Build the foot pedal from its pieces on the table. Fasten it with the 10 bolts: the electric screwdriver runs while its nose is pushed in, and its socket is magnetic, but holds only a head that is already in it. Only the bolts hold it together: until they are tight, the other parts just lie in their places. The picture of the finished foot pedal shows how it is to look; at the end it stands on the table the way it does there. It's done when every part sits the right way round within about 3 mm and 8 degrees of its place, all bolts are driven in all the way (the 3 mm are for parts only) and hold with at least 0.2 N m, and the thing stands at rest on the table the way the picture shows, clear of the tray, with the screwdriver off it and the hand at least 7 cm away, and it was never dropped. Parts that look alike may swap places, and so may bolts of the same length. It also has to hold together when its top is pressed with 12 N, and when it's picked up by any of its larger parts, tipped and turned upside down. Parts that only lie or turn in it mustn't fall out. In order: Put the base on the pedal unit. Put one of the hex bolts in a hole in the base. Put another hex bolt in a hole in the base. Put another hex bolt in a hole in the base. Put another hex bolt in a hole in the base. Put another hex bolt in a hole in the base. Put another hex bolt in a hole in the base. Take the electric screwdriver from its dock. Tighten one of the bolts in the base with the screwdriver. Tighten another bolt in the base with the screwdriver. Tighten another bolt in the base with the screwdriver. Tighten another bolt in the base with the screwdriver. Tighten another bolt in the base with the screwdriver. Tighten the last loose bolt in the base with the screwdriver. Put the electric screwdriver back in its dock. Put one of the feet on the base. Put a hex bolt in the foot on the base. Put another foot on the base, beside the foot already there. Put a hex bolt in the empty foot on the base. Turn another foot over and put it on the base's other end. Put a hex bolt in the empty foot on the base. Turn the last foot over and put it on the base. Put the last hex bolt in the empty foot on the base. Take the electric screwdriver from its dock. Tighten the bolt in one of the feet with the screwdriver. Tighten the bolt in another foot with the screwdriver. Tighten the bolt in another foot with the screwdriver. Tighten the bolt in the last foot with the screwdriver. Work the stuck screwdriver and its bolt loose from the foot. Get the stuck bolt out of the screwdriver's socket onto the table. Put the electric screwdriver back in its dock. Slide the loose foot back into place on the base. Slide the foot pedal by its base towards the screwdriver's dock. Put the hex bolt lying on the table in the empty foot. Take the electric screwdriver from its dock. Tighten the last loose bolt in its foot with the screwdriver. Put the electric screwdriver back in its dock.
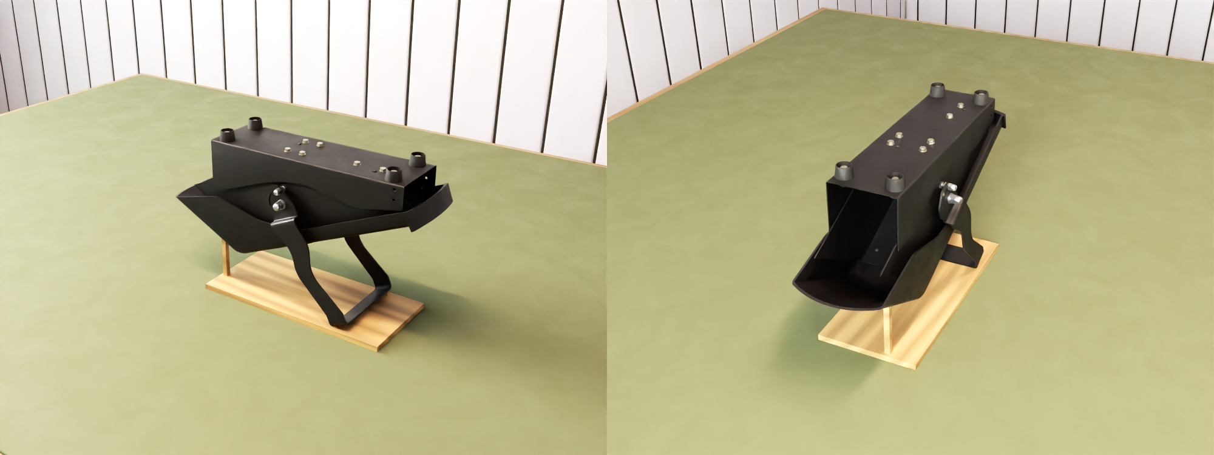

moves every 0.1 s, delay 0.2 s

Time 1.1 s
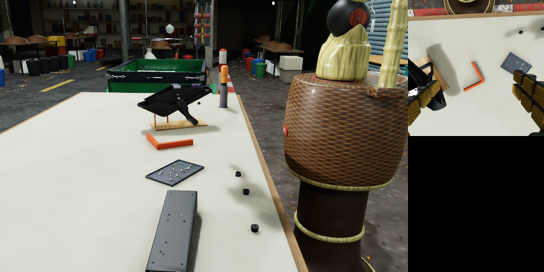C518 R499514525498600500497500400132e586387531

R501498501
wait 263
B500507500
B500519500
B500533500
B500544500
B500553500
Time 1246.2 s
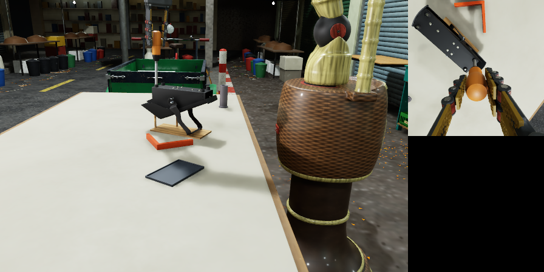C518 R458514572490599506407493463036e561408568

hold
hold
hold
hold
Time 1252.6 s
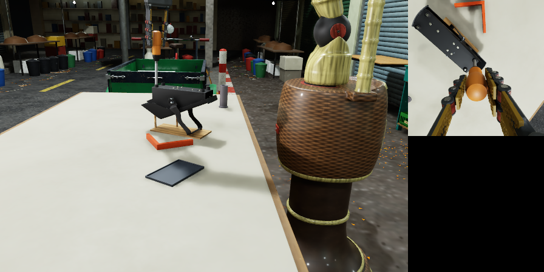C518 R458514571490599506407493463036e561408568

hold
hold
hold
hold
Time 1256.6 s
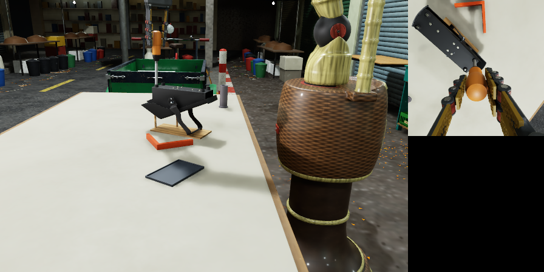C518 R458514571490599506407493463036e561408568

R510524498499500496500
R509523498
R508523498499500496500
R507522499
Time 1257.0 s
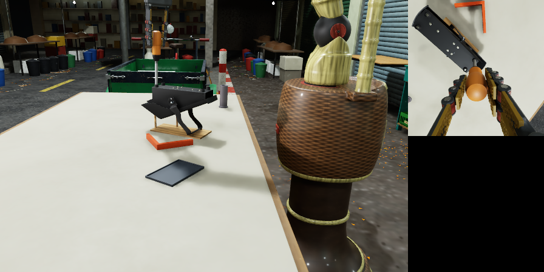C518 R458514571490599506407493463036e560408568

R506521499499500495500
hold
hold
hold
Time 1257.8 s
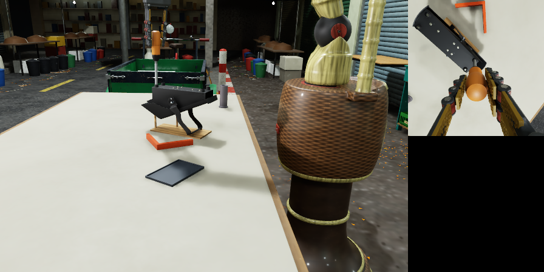C518 R457514571492599506407495463036e559409568

hold
hold
hold
hold
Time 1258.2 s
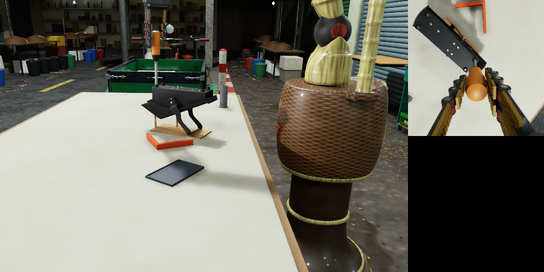C518 R457514571492599506407495463036e559409568

hold
hold
hold
hold
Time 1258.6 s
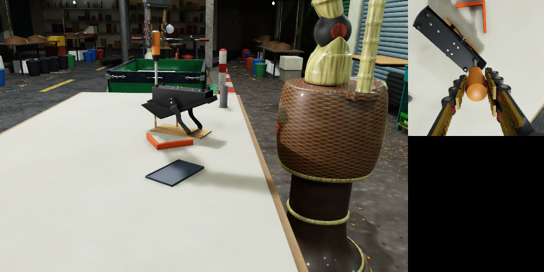C518 R457514571492599506407495463036e559409568

hold
hold
hold
hold
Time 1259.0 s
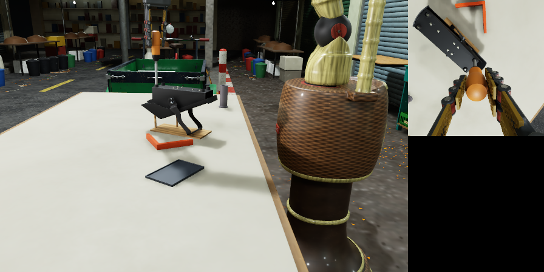C518 R457514571492599506407495463036e559409568

hold
hold
hold
hold
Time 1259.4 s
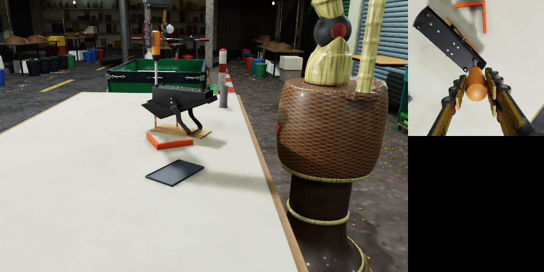C518 R457514571492599506407495463036e559409568

R507520499
R506519500
R505518500
R504517500499500496500
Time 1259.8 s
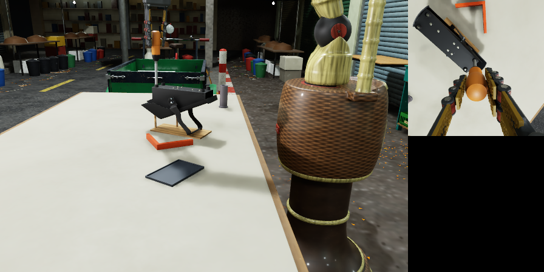C518 R457514571492599506407495463036e559409568

R503516500
R503515500
hold
R504515500499500497500
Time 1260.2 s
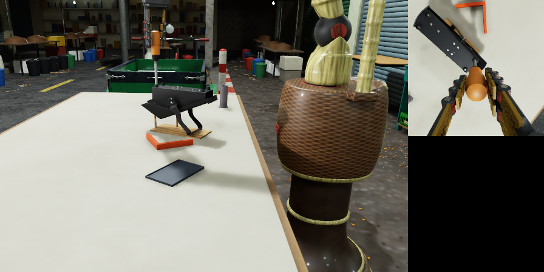C518 R457514572493600506407496463036e558410569

hold
hold
hold
hold
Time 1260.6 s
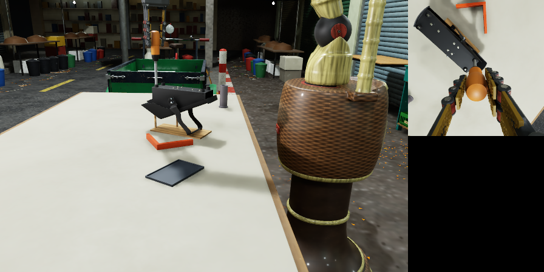C518 R457514572494600506407496463036e557410569

hold
hold
hold
hold
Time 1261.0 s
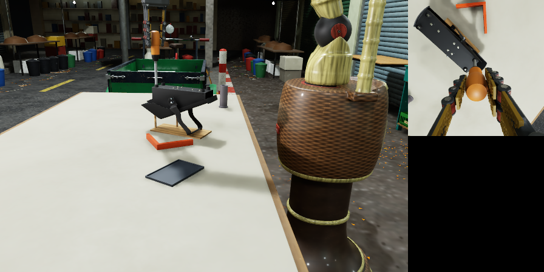C518 R457514572494600506407496463036e557410569

hold
hold
hold
hold
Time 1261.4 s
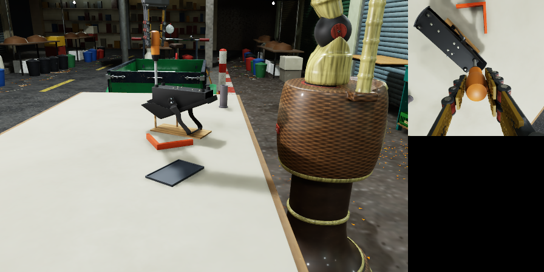C518 R457514572494600506407496463036e557410569

hold
hold
hold
hold
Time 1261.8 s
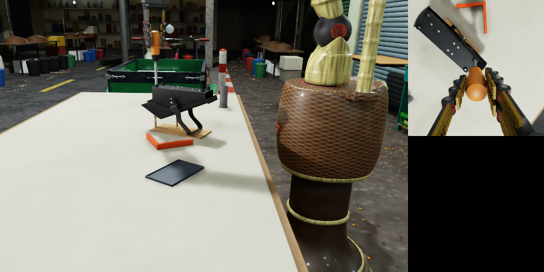C518 R457514572494600506407496463036e557410569

hold
hold
hold
hold
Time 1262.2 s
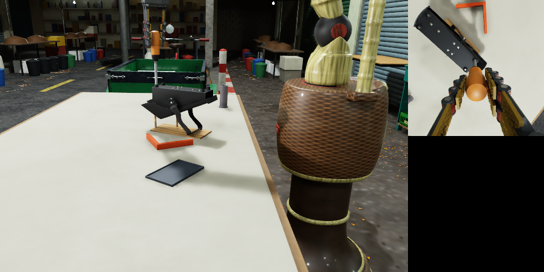C518 R457514572494600506407496463036e557410569

hold
hold
hold
hold
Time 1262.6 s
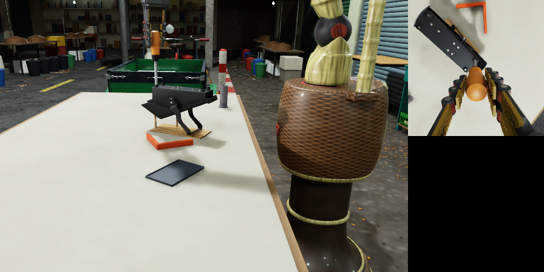C518 R457514572494600506407496463036e557410569

hold
hold
hold
hold
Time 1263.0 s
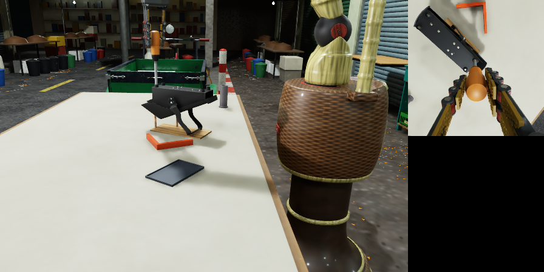C518 R457514572494600506407496463036e557410569

hold
hold
hold
hold
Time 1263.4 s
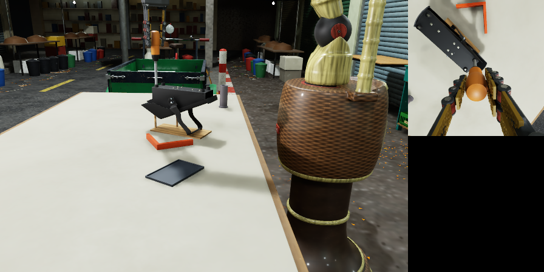C518 R457514572494600506407496463036e557410569

hold
hold
hold
hold
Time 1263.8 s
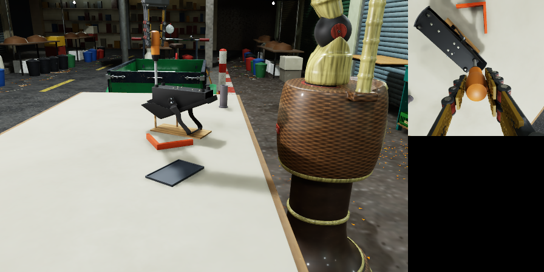C518 R457514572494600506407496463036e557410569

hold
hold
hold
hold
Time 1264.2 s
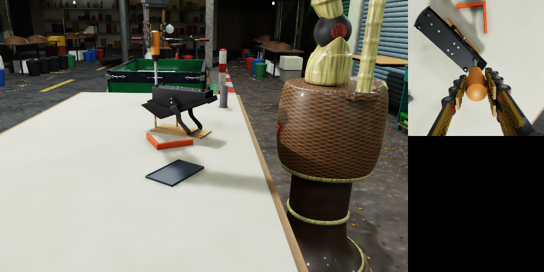C518 R457514572494600506407496463036e557410569

hold
hold
hold
hold
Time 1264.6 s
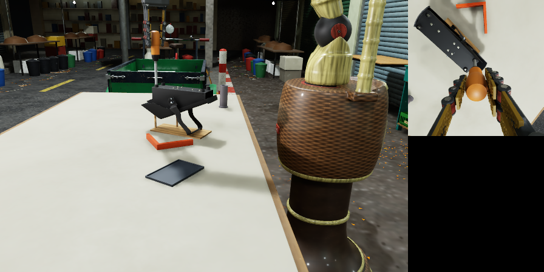C518 R457514572494600506407496463036e557410569

hold
hold
hold
hold
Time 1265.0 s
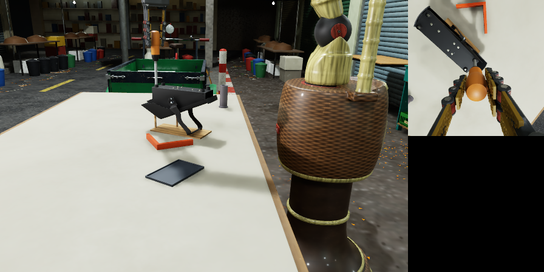C518 R457514572494600506407496463036e557410569

hold
hold
hold
hold
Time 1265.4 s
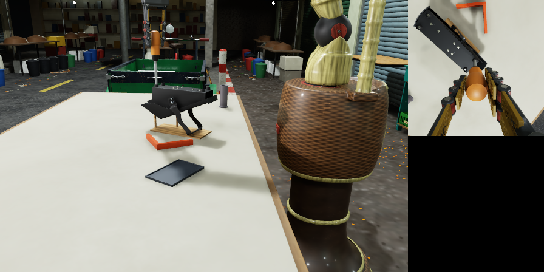C518 R457514572494600506407496463036e557410569

hold
hold
hold
hold
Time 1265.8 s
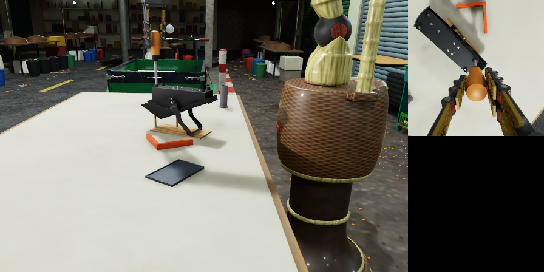C518 R457514572494600506407496463036e557410569

R504514500499497497500
R504515500499494497500
R504515500499494498500
hold
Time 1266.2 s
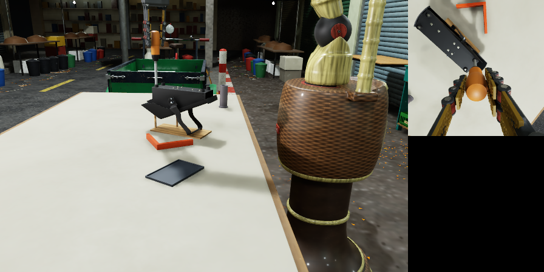C518 R457514572494600505408496462036e557410569

hold
hold
hold
hold
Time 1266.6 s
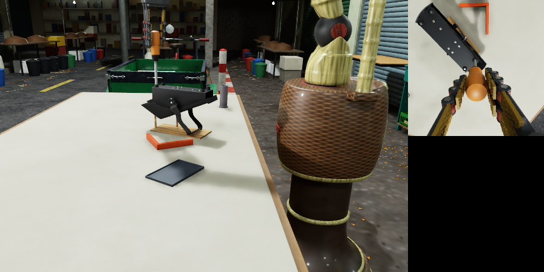C518 R457514572493600505410496457036e557410569

hold
hold
hold
hold
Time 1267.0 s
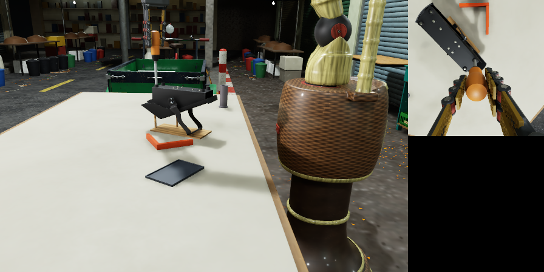C518 R457514572494600505410496457036e557410569

hold
hold
hold
hold
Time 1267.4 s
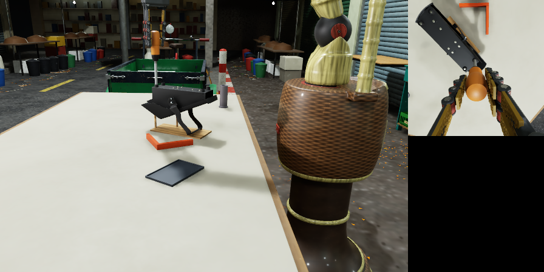C518 R457514572494600505410496457036e557410569

hold
hold
hold
hold
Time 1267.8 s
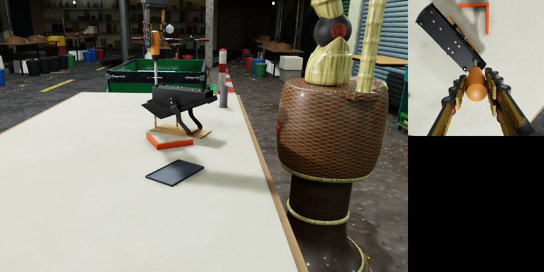C518 R457514572494600505410496457036e557410569

hold
hold
hold
hold
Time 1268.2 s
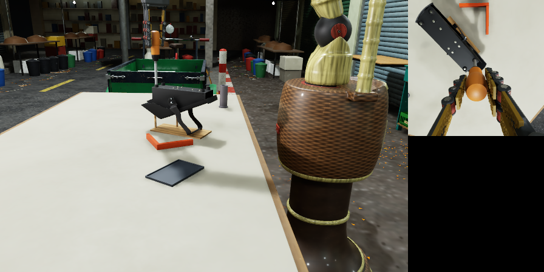C518 R457514572493600505410496457036e557410569

hold
R504514500499499498500
R504514500499496497500
R504514500499493497500
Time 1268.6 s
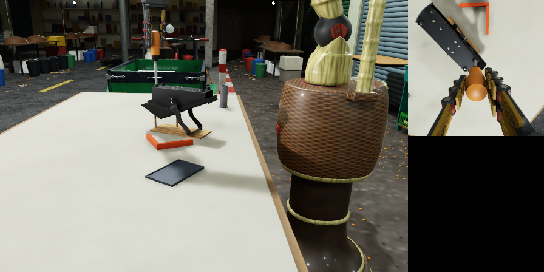C518 R457514572494600505410496457036e557410569

R504514500499494498500
hold
hold
hold
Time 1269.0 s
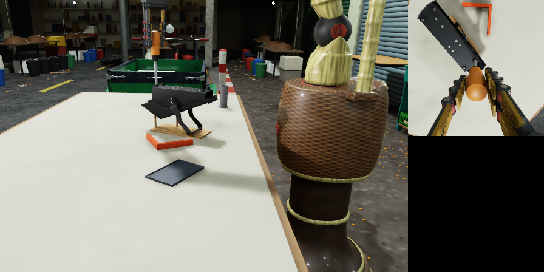C518 R457514572493600505413497451036e557410569

hold
hold
hold
hold
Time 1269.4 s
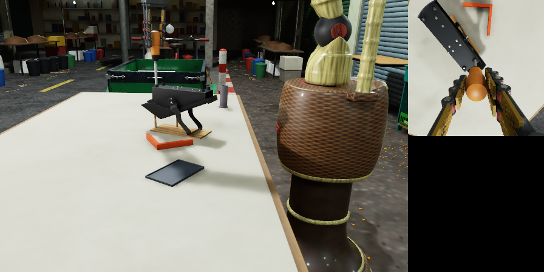C518 R457514572493600505413496450036e557410569

hold
hold
hold
hold
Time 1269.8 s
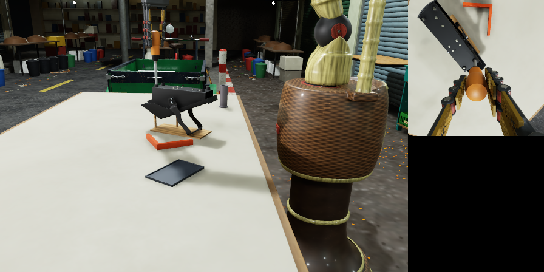C518 R457514572493600505413496450036e557410569

hold
hold
hold
hold
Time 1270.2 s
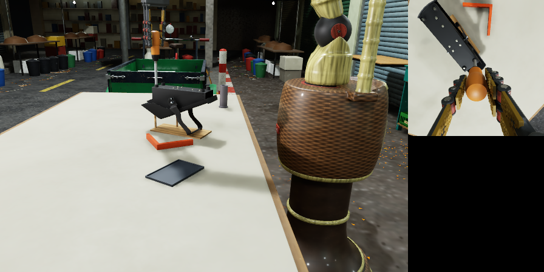C518 R457514572493600505413496450036e557410569

hold
hold
hold
hold
